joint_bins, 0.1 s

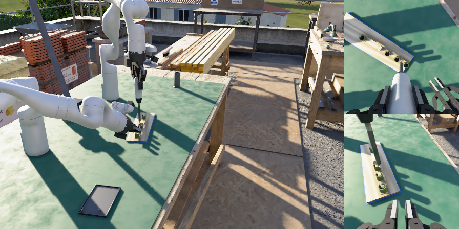R joints -60 74 -73 114 25 31 72, 471 -207 114, 10 80 -59, 99 -13 -1, 10. L joints 52 34 9 67 -5 79 -91, 433 -75 269, 2 -1 -100, 73 -68 2, 32. Camera 958 -1223 702, -28 86 -42, 95 31 1

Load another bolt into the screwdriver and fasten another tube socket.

134 106 136 131 127 124 113 30 130 128 129 134 130 123 127 0
